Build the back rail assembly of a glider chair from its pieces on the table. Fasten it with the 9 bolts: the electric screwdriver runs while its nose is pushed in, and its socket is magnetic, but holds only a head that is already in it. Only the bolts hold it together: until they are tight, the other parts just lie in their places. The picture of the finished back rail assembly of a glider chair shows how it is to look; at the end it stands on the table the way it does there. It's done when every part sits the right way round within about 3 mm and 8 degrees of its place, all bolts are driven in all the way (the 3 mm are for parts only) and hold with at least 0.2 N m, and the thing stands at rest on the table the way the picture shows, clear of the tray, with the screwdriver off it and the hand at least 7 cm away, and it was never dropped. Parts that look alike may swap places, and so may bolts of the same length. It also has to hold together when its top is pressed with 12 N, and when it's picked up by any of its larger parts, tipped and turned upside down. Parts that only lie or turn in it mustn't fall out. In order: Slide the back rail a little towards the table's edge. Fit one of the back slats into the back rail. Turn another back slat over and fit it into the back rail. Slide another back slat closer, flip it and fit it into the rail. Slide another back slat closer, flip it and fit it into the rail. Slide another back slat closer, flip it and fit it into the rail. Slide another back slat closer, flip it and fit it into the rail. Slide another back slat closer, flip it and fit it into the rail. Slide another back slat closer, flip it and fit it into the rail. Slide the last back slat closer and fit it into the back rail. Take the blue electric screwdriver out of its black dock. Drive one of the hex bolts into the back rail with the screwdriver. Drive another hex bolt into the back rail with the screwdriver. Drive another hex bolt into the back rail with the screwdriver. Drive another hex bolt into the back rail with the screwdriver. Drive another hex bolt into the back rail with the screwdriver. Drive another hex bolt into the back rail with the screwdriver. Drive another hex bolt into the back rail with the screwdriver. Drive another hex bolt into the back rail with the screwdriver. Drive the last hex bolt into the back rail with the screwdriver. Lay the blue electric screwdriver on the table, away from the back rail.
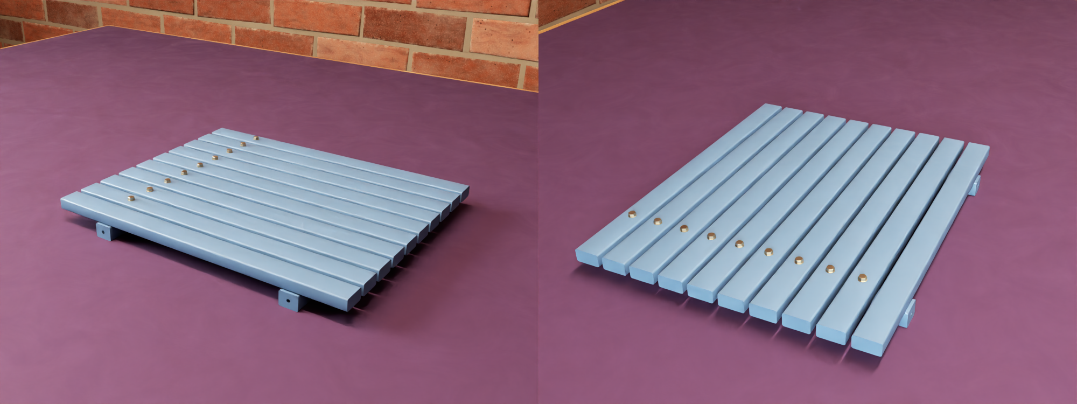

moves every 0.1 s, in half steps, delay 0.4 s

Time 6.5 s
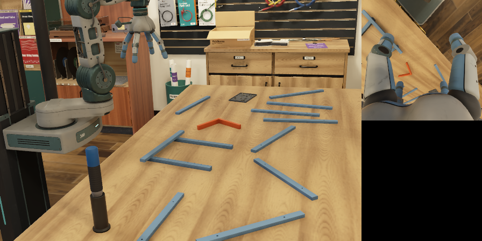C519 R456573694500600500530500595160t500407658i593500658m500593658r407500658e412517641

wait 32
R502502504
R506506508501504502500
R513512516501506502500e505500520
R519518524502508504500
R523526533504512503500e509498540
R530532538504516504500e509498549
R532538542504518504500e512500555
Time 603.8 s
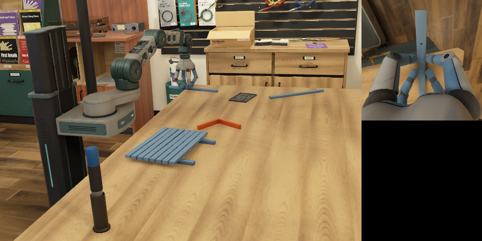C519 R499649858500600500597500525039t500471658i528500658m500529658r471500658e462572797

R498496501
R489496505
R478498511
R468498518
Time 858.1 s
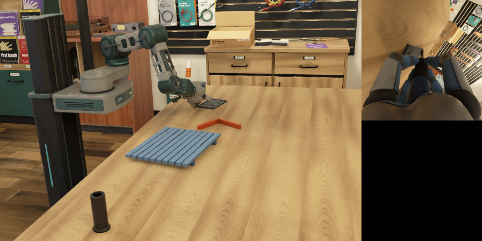C519 R517639763535541585541412525024t500478656i521500655m500521655r478500655e466557710

R513454506473496507500t499520489i472497483m493470481r534497477
R514456506473496507500t499520489i472497483m493470481r535497477
R513460506475498506500t499520489i472497483m493470481r535497477
R508468506481498506500t499520489i472497483m493470481r535497477
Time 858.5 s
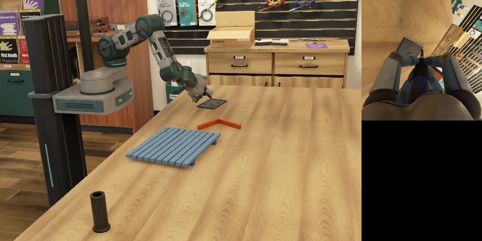C519 R518632763532552579543418536024t500478656i521500655m500521655r478500655e463547717

R506478504489498504500t499520489i472497483m493470481r534497477
R507486502492500502500t499520489i472497483m493470481r535497477
Rt499520489i472497483m493470481r535497477
Rt499520489i472497483m493470481r535497477
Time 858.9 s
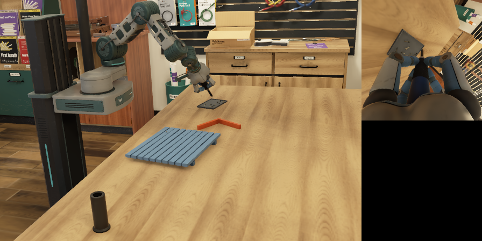C519 R521624764528567568546428552024t500478656i521500655m500521655r478500655e459534728

Rt499520489i472497483m493470481r535497477
Rt499520489i472497483m493470481r535497477
Rt499520489i472497483m493470481r535497477
Rt499520489i472497483m493470481r535497477
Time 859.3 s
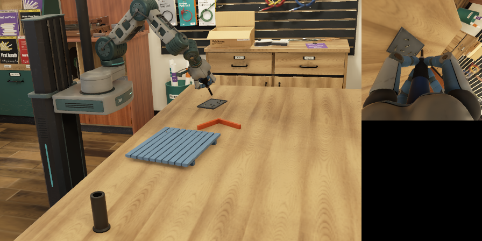C519 R522622765526571565547432555024t500478656i521500655m500521655r478500655e457530732

Rt499520489i472497483m493470481r535497477
Rt499520489i472497483m493470481r535497477
Rt499520489i472497483m493470481r535497477
Rt499520489i472497483m493470481r535497477
Rt499520489i472497483m493470481r535497477
Rt499520489i472497483m493470481r535497477
Rt499520489i472497483m493470481r535497477
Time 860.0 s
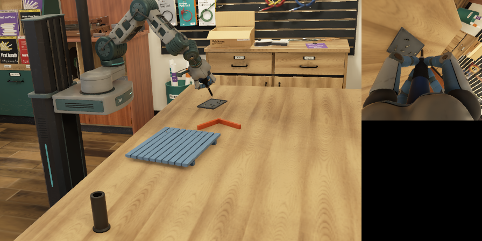C519 R522622765526571565547431555024t500478656i521500655m500521655r478500655e457530732

Rt499520489i472497483m493470481r535497477
Rt499520489i472497483m493470481r535497477
Rt499520489i472497483m493470481r535497477
Rt499520489i472497483m493470481r535497477
Rt499520489i472497483m493470481r535497477
Rt499520489i472497483m493470481r535497477
Rt499520489i472497483m493470481r535497477
Rt499520489i472497483m493470481r535497477
Rt499520489i472497483m493470481r535497477
Rt499520489i472497483m493470481r535497477
Rt499520489i472497483m493470482r535497477
Rt499520489i472497483m493470482r535497477
Rt499520489i472497483m493470481r535497477
Rt499520489i472497483m493470481r535497477
Rt499520489i472497483m493470481r535497477
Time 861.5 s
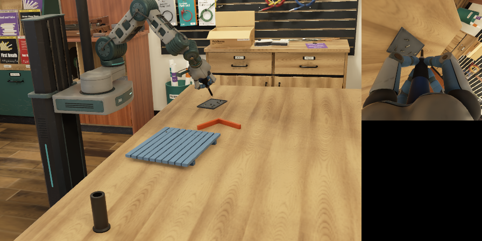C519 R522622765526571565547431555024t500478656i521500655m500521655r478500655e457530732

Rt499520489i472497483m493470481r535497477
Rt499520489i472497483m493470481r535497477
Rt499520489i472497483m493470481r535497477
Rt499520489i472497483m493470481r535497477
Rt499520489i472497483m493470481r535497477
Rt499520489i472497483m493470481r535497477
Rt499520489i472497483m493470481r535497477
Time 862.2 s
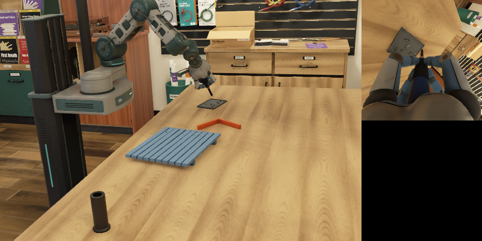C519 R522622765526571565547431555024t500478655i521500655m500521655r478500655e457530732

Rt499520489i472497483m493470481r535497477
Rt499520489i472497483m493470481r535497477
Rt499520489i472497483m493470481r535497477
Rt499520488i472497483m493470481r535497476
Rt499520488i472497483m493470481r535497476
Rt499520489i472497483m493470481r535497477
Rt499520489i472497483m493470481r534497477
Rt499520489i472497483m493470481r534497477
Rt499520489i472497483m493470481r535497476
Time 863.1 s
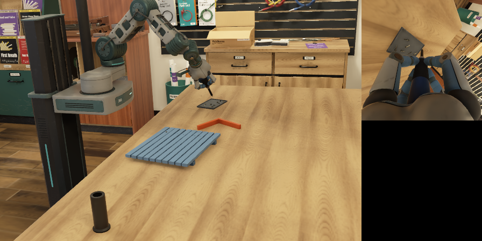C519 R522622765526571565547431555024t500478655i521500655m500522655r478500655e457530732

Rt499520489i472497483m493470481r535497476
R498494494497500499500t499520489i472497483m493470481r535497476
R495488485495498497500t499520489i472497483m493470481r534497477
R489482474491494499500t499520489i472497483m493470481r534497477
R486476463487492498500t499520489i472497483m493470481r535498476
R480470450482490497500t499520489i472497483m493470481r535498476
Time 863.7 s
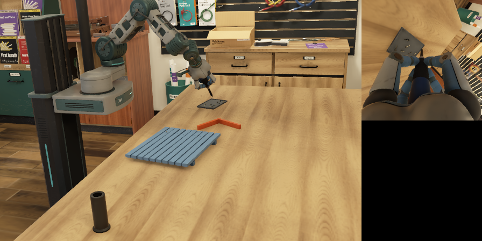C519 R522622765526571565547431555024t500478655i521500655m500522655r478500655e457530732

R475464441478486497500t499520489i472497483m493470481r535498476
R471460430474482498500t499520489i472497483m493470481r535498477
R467460418470480497500t499520490i472497483m493470481r535498477
R465462411468478498500t499520489i472497483m493470481r535498476
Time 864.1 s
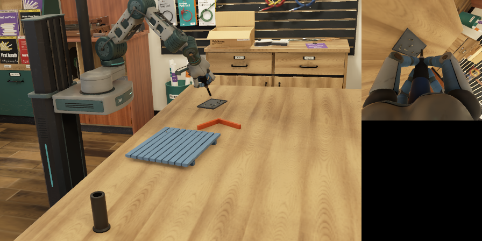C519 R520619760525575562544434561024t500478655i521500655m500522655r478500655e454527732

R464464409466476500500t499520489i472497483m493470481r535498476
R464468409466474500500t499520489i472497483m493470481r535498476e473492507
R464474407465472503500t499520489i472497483m493470481r535498476
R461478405465472503500t499520489i472497483m493470481r535498476
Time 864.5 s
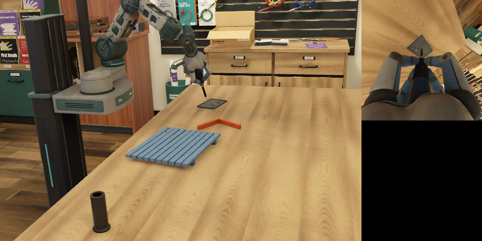C519 R514612745521584550535446577024t500478655i521500655m500522655r478500655e447521733

R463480405466470505500t499520489i472497483m493470481r535498476
R463484405466470507500t499520489i472497483m493470481r535498476
R463488405465470509500t499520489i472497483m493470481r535498476
R462496407466470511500t499520489i472497483m493470481r535498476
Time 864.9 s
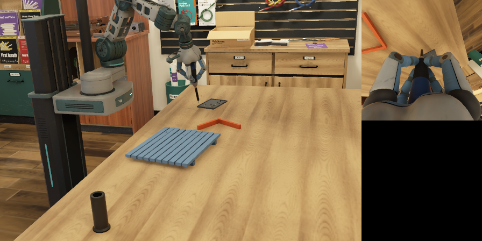C519 R506606725513594532519466592024t500478655i521500655m500522655r478500655e441519735

R462502407468470512500t499520489i472498483m493470481r535498476e497516503
R463506413470472512500t499520489i472498483m493470481r535498476
R467508423472476511500t499520490i472498483m493470481r535498476
R473510435476480512500t499520490i472498483m493470481r536498476
